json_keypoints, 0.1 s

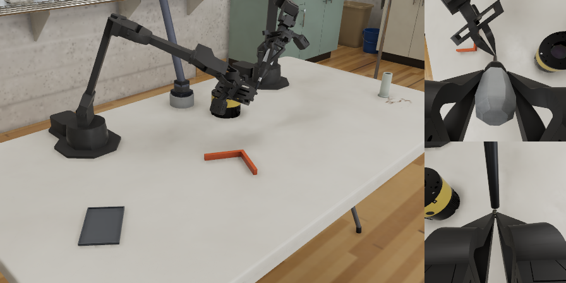R 364 -19 117, -2 67 -74, 100 4 0, 2. L 360 83 243, 3 -57 -82, -84 43 -33, 33. Camera 1310 -1138 703, -63 63 -45, 70 71 2
{"right": {"points": [366.4, -99.2, 206.0, 352.8, -19.3, 116.8, 374.6, -18.5, 116.9]}, "left": {"points": [356.0, 152.1, 341.0, 337.5, 95.0, 233.8, 381.9, 72.0, 251.5]}}

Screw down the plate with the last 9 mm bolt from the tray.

{"right": {"points": [366.5, -99.1, 205.1, 354.3, -18.5, 116.5, 374.3, -17.8, 116.7]}, "left": {"points": [356.0, 152.2, 341.0, 339.3, 94.0, 234.5, 380.0, 72.9, 250.8]}}
